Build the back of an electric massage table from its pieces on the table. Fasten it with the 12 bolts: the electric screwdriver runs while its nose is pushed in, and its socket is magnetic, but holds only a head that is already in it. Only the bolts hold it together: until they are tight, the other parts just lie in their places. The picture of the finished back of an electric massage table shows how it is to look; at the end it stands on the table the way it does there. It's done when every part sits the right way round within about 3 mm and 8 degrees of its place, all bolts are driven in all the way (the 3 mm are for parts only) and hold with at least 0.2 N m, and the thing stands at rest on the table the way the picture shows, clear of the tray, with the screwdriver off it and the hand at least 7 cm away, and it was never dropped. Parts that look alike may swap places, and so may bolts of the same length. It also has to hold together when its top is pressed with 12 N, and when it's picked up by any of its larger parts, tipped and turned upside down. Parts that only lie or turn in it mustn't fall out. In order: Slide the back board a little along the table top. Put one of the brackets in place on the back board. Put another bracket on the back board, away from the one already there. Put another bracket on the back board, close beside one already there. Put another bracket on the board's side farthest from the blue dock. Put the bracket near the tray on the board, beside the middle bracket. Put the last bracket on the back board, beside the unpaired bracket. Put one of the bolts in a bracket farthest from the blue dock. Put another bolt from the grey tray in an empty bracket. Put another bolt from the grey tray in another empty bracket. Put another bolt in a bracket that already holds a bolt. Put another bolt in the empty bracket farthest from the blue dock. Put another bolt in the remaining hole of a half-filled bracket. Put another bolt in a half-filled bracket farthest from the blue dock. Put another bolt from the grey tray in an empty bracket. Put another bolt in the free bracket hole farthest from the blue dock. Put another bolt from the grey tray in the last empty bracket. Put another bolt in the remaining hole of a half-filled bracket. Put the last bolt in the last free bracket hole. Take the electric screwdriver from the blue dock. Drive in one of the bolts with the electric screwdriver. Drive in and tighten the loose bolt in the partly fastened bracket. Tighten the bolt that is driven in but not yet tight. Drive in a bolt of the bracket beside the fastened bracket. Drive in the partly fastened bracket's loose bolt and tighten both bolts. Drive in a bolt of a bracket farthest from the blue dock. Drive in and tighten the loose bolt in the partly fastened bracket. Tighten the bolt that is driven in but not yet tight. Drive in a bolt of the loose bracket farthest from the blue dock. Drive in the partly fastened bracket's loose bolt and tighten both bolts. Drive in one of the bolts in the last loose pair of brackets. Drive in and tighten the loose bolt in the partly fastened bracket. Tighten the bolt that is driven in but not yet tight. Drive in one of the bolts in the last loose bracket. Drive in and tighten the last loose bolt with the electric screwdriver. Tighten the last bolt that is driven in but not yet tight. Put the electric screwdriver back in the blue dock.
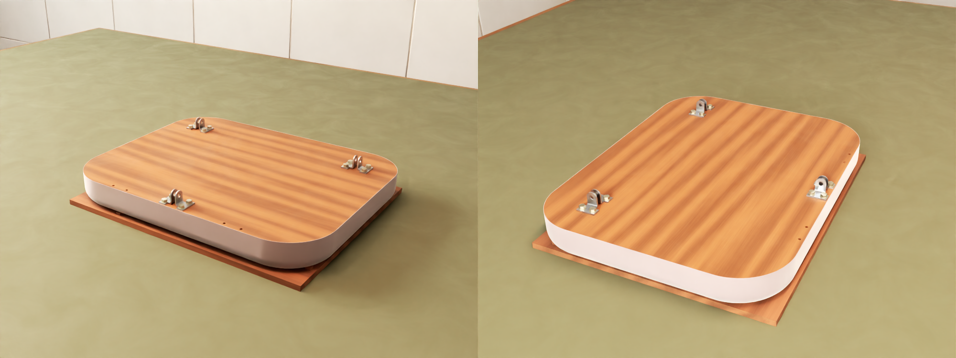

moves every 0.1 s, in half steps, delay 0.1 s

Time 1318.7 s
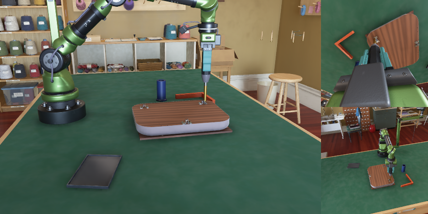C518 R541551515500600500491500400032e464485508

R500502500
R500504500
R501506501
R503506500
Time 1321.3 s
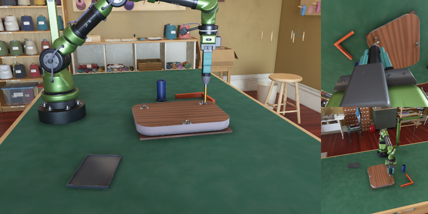C518 R542552515500600500491500400032e465486508

hold
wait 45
R500498500
R500490500
R500476500
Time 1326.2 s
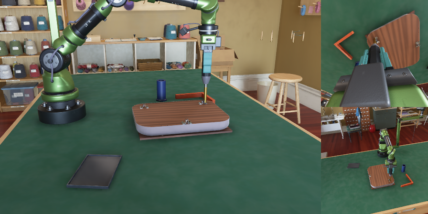C518 R542552514500600500491500400032e464485507

R496456504499504499500
R489446512500510500500
R477440525500524500500
R462438539500536500500
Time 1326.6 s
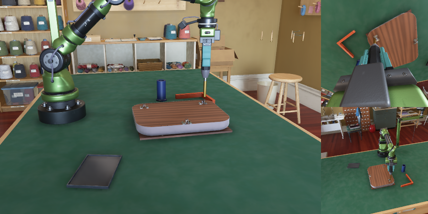C518 R540543516500600500485500401032e461482509

R446444554500542500500
R437454564500546500500
R433464571500546500500
R433472571500546500500
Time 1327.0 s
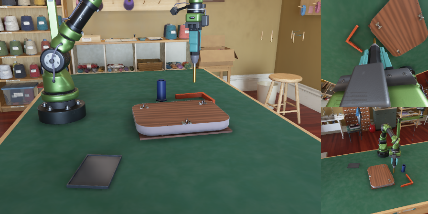C518 R528532528501600499455500411032e450473515

R436482571501546501500
R439492571501546501500
R440496570500546500500
R441500568500544500500
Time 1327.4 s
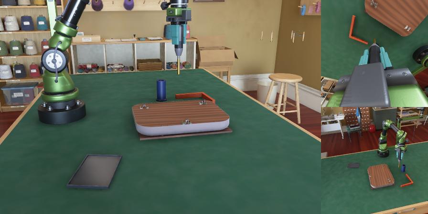C518 R515530543500600499428500431032e440468519

R446506559500542500500
R453514549501538501500
R462520536501530501500
R473522524500524500500
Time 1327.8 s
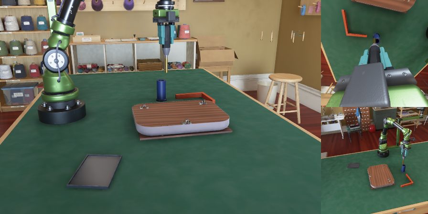C518 R504532555500600499411500455032e434466521

R484522512500516500500
R492518503500508500500
R496510502
hold
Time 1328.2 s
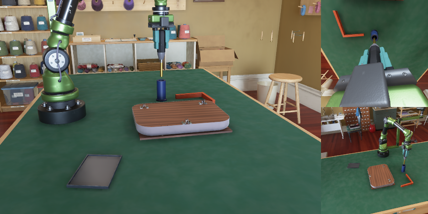C518 R500537558500600499407500464032e433466522

hold
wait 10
R500500500
R500506500
R500514500
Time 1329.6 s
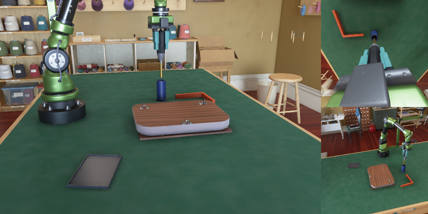C518 R500537558500600499407500464032e433466522

R500514500
R500514500
R501524501
R500538500
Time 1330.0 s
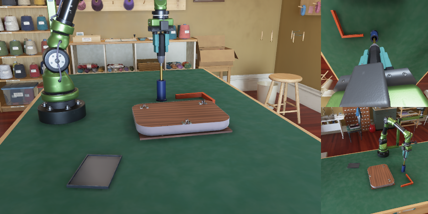C518 R501541558500600499407500464032e434466522

R499544499
R497544497
R500538497
R500530497e512504495
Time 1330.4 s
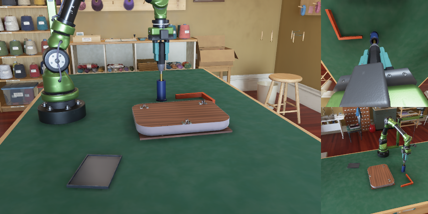C518 R500550558500600499407500464032e436467523

R500522500
R500516500
R500510500
R500502500
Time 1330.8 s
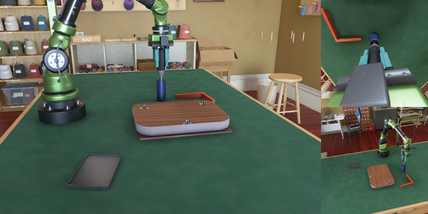C518 R500555557500600499407500464032e438468522

hold
hold
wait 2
R500500500
R500502500
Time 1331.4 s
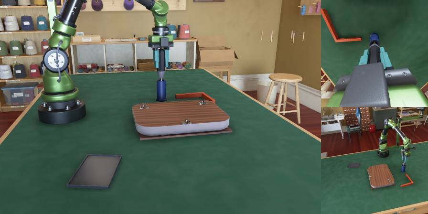C518 R500556558500600499407500464032e438468523

R500506500
R500510500
R500510500
R500510500
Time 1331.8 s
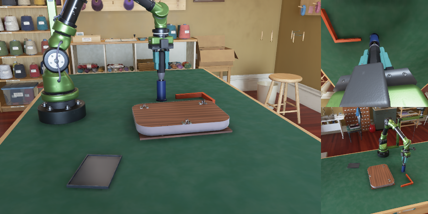C518 R500558558500600499407500464032e439468523

R500508500
R500508500
R500506500
R500506500
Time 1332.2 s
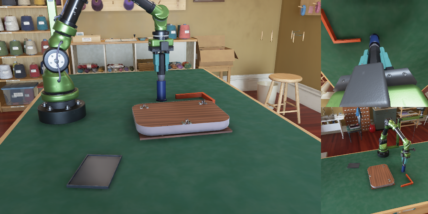C518 R500560558500600499407500464032e440469523

R499504499
hold
hold
R501500499
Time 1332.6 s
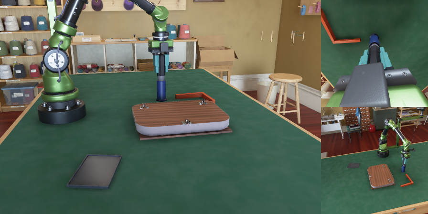C518 R500560558500600500407500464032e440469523

hold
hold
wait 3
R500502500500500500526
hold
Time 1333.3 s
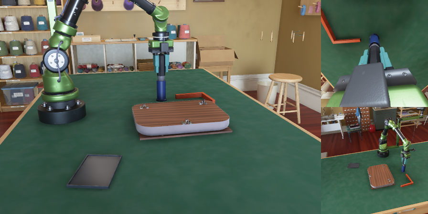C518 R500561558500600500407500464032e440469523

hold
hold
hold
hold
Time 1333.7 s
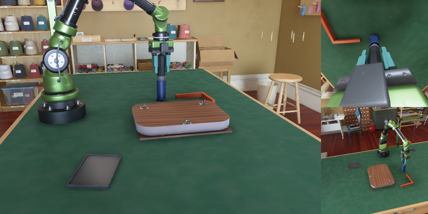C518 R500561558500600500407500464056e440469523

R500500500
hold
R500498500
R500482500
R500464500
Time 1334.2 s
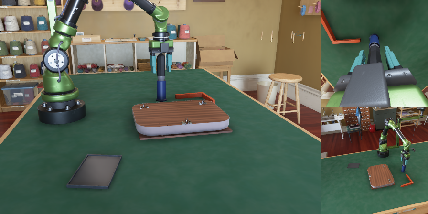C518 R500559557500600500407500464058e440468523

R500448500
R497438500
R499436499
R503440500
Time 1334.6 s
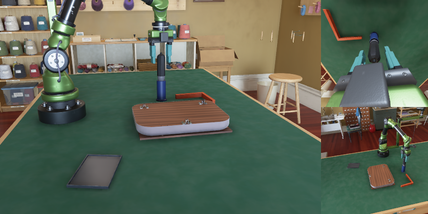C518 R500547557500600500407500464058e435466521

R503450500
R503460500
R501470501
R499476501
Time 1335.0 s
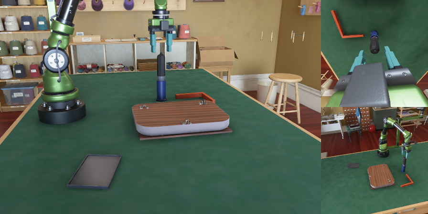C518 R501538557500600500407500464058e434466521

R499486501
hold
hold
hold
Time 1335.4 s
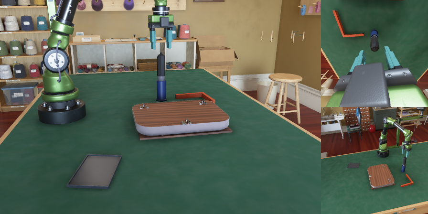C518 R501536558500600500407500464058e434466521

hold
hold
hold
hold
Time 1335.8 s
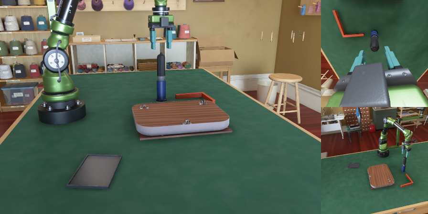C518 R501536558500600500407500464058e434466521

hold
hold
hold
hold
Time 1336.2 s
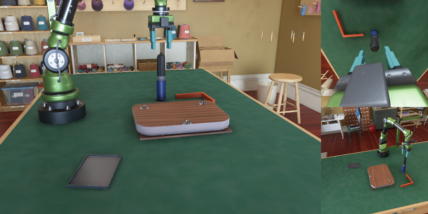C518 R501536558500600500407500464058e434466521

done
